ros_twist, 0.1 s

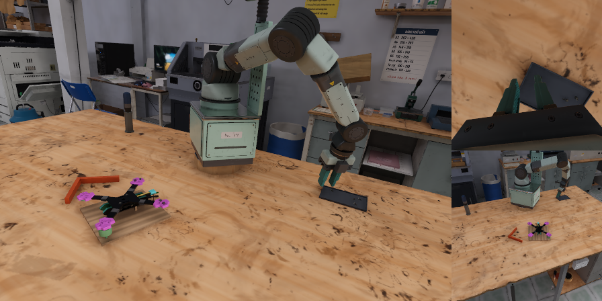R -317 282 804, -4 -25 -97, -99 17 -1, 30. Camera 286 953 1220, -29 -88 -37, -96 29 7

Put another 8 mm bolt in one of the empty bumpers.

twist: {linear: {x: -0.066, y: -0.021, z: -0.011}, angular: {x: -0.09, y: 0.03, z: 0.20}}
gripper: {position: 0.030}
